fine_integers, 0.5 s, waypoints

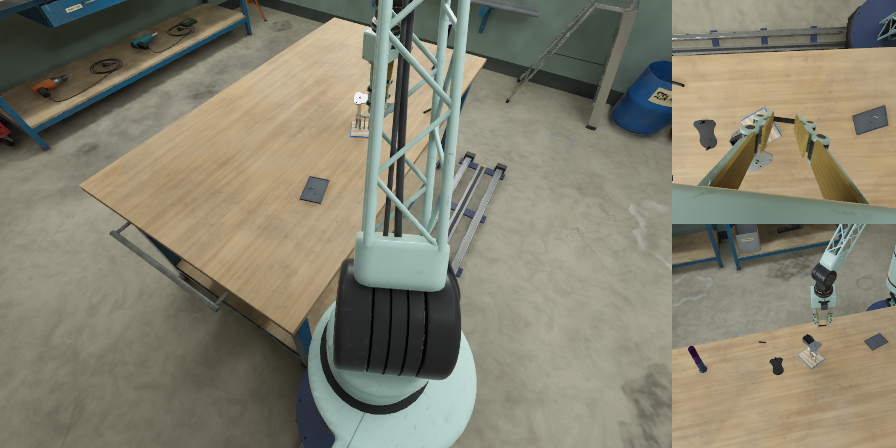R 410 -740 196, -1 1 -100, 18 98 1, 42. Base. Camera 19 149 825, 31 -49 -82, -84 -54 0
41016,-73967,19641,-2868,-31212,-100,4158,0,0,0

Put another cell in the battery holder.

45242,-80308,22245,-13094,-28529,-37,3292,0,-12,0
